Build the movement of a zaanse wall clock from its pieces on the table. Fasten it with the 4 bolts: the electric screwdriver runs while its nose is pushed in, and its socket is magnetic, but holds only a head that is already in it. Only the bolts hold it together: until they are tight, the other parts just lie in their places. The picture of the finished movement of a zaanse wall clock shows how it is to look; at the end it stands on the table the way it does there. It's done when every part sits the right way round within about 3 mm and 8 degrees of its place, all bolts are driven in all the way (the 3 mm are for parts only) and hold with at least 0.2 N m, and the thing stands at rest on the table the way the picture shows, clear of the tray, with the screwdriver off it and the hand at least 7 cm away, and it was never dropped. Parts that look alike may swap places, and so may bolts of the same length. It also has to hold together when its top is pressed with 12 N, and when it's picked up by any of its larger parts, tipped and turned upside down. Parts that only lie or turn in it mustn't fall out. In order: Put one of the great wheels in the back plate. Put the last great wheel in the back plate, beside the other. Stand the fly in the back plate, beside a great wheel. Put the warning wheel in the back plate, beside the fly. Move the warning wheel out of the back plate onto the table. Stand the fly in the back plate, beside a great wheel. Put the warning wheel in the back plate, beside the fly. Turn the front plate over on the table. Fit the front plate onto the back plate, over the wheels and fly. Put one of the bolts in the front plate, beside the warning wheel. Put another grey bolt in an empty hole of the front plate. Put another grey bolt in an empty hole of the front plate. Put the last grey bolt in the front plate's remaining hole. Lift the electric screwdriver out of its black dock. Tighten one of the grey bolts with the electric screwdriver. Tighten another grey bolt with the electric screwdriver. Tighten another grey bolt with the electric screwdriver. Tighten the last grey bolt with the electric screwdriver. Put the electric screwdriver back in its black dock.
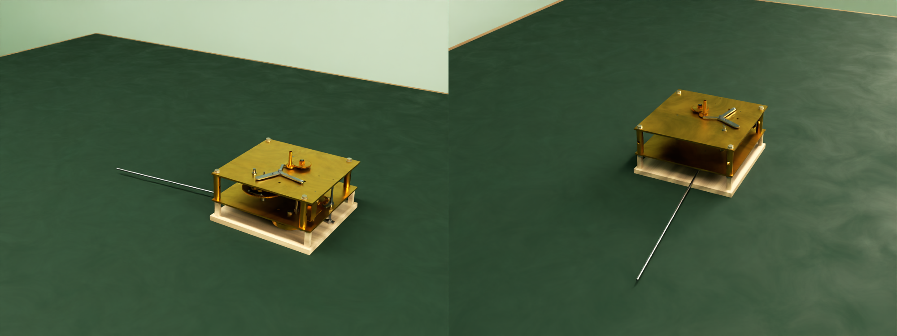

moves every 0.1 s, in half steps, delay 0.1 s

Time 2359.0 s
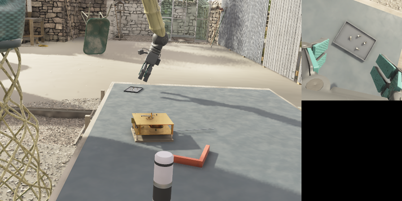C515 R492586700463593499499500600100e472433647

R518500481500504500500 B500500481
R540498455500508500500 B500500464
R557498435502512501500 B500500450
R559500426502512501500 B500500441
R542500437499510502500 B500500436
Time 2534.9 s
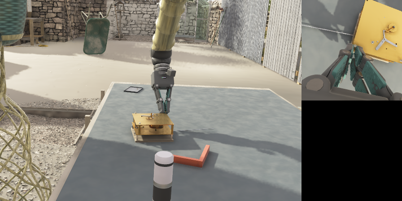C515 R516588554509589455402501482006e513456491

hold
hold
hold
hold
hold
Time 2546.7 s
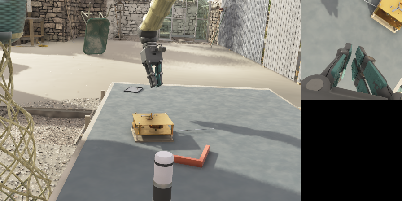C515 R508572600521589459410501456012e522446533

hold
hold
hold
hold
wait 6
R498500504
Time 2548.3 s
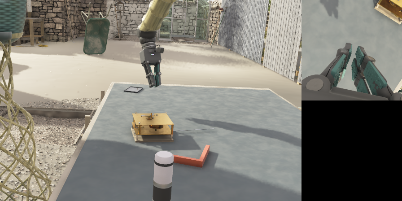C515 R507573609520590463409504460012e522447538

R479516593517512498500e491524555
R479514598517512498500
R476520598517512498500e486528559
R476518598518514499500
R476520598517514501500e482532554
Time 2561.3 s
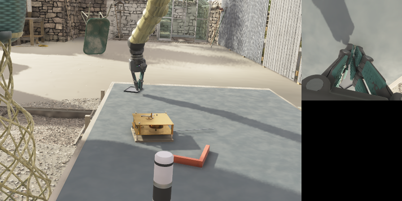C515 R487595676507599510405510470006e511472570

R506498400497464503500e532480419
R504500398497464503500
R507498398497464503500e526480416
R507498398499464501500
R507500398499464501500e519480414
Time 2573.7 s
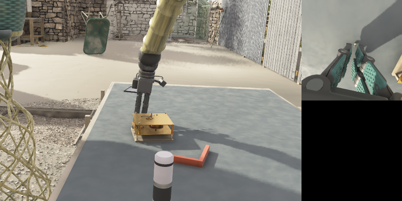C515 R494596573489599510500510401011e518453485

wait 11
R499498501500500500507
R499498501499500496500
R497496503498500491520
R496490504495500486500
R495486507491502478517
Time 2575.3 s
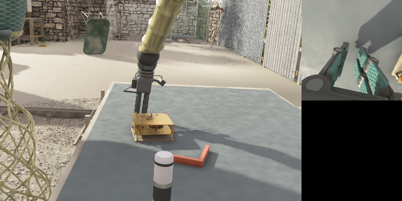C515 R494595574492599509501510400036e518453486

R495484507490502474500
R495484507491500473507
R495486507492500477500e506508524
R497490506494500484500
R500496503498500491500
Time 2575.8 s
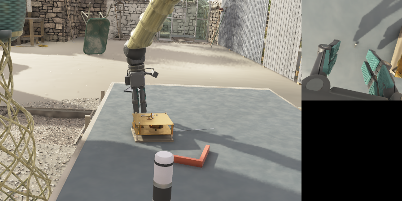C515 R493591575514599502501502400061e519453492

hold
hold
hold
hold
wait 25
R499498501499500501497
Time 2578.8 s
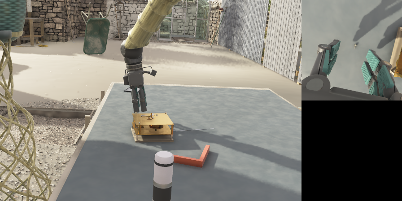C515 R493591575518598501501501400060e520454494

R500500500498500507500
R501500499499500517490
R503500497500500527500
R506500497500502535492e495492477
R506502497501502543500e493502474
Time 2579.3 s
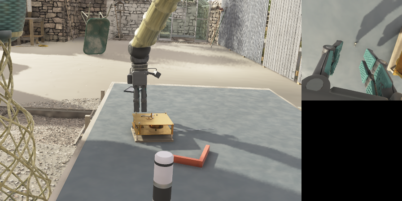C515 R493591575502600500501500400045e519451492

R507502499499500547492e492510477
R510500499499500550500e495518486
R507504499501502551492
R507500499501502551500
R509500498501500551495
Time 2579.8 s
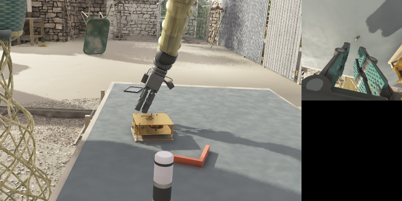C515 R496592574454589500499499400021e518457488

R508498500502500547500
R506498500501502537500
R503500500500502527500
R500500500499500517497
R500500500
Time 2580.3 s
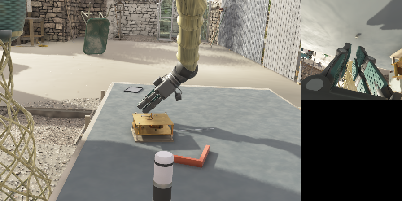C515 R497592574429571501499500400011e518464492

hold
R497498500500500500500
hold
hold
hold
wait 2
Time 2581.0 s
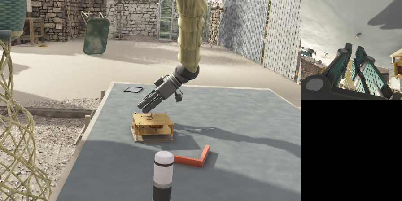C515 R497592574428570501499500400012e518465492

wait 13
R500500500
R500504500
R499508501
R499512501
R500514500500500500503e499514501
R500514500500500500503
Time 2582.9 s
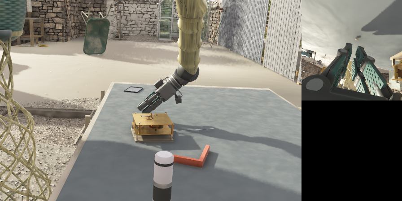C515 R497594574428570501499500400012e518467494

R499514499500500500503
R500510500500500500503
R499506501500502500503
R499502501500500500503
R499500499500500500495
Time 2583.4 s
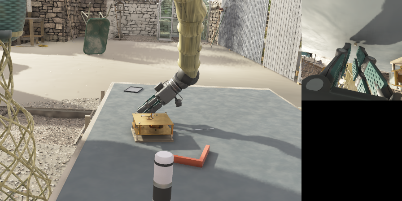C515 R497597574428569501499500400014e518468494

hold
hold
hold
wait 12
R499500501
R500500503
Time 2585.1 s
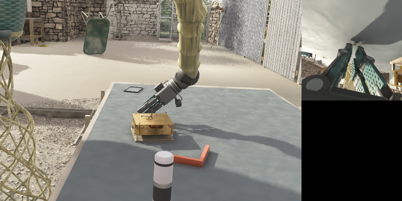C515 R497597574428569501499500400010e518468494

R500502503
hold
R499502501
R500502500
R500502500
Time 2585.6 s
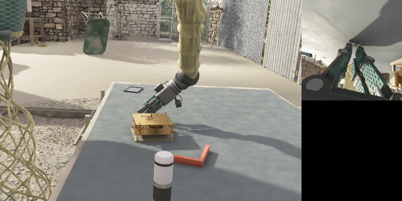C515 R498598574428569501499500400010e518469495

R499502501
R499502501
R499498501
hold
hold
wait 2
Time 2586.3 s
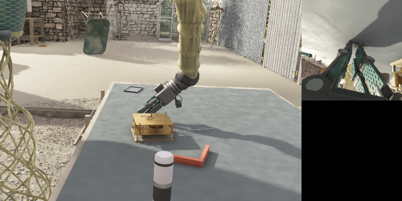C515 R498598574428569501499500400010e518469495

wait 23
R499500499
R499502499
hold
R499498501
hold
hold
hold
hold
hold
hold
hold
hold
hold
hold
hold
hold
R499498499500500500490
hold
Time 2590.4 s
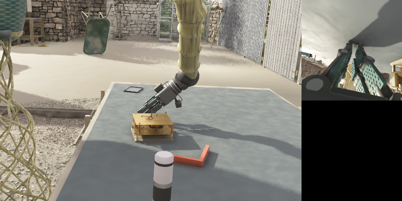C515 R497598574428569501499500400010e518469495

hold
hold
hold
hold
hold
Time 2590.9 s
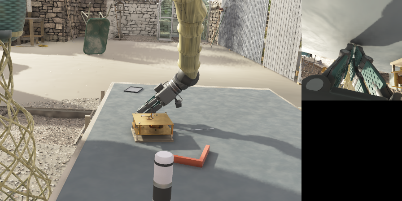C515 R497598574428569501499500400006e518469495

hold
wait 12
R499498501
R499494501
R499486501
R500478500
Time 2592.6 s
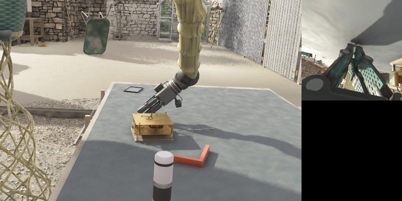C515 R497597574428569501499500400006e518468495

R499472499
R499468499
R500468500
R499474501
R499484501
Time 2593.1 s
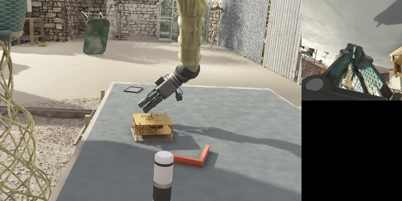C515 R498590574428569501498500400006e518464491

R499492501
hold
hold
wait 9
Re505488512
Re509474524
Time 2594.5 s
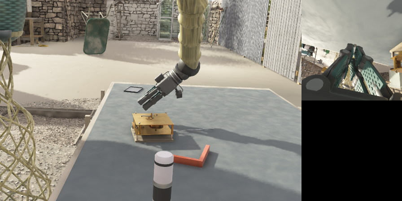C515 R497588574428569501499500400006e518463490

Re510468532
Re510466537
Re511466539
Re510466540
Re507468540
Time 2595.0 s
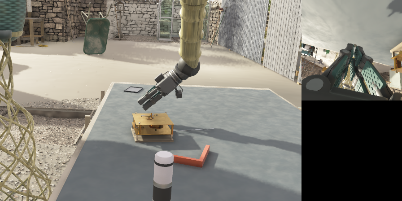C515 R497588574428569501498500400006e521455499

Re507466546
Re505474538
hold
R500498500
hold
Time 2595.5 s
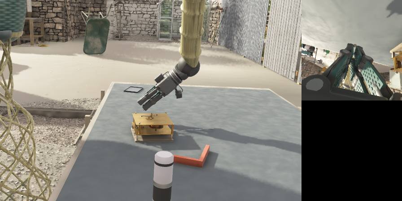C515 R497588574428569501498500400006e522448508

hold
hold
hold
hold
hold
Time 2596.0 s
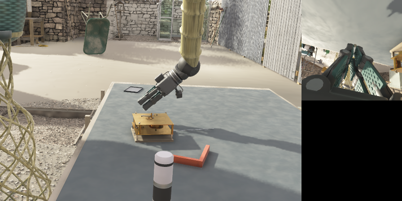C515 R497588574428569501499500400006e522448508

hold
hold
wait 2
E497500
E480500
E452500
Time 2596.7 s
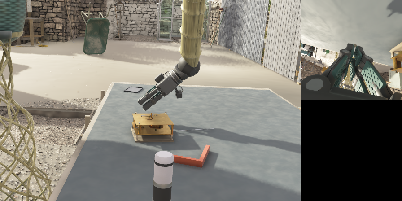C515 R497588574428569501499500400006e522448508

E418500
E389500
E372500
E369500
E381500
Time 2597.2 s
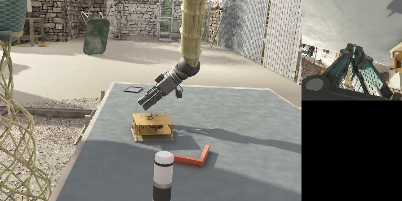C515 R497588574428569501499500400006e522448508

E407500
E443500
hold
hold
hold
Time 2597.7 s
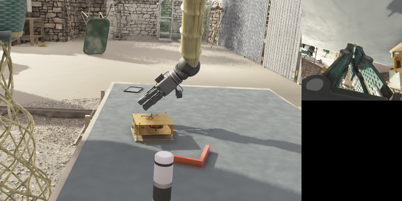C515 R497588574428569501499500400006e522448508

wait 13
R500498500
R500490498496504498500
R503478494492508499500
R507460487484514498500
R512448481478520498500
